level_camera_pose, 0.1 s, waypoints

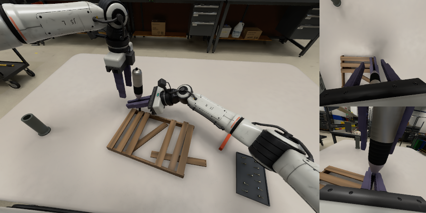R -137 438 407, -91 38 15, 16 0 99, 10. L -139 346 408, -7 100 1, 17 0 99, 62. Base. Head 6 48. Camera 508, 0 74 67, 100 0 0
R466610352409538515516500599010 L465587352493600501517500599062 B500500500 E500500

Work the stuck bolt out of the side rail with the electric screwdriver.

R466609352409539515516501599001 L466586352
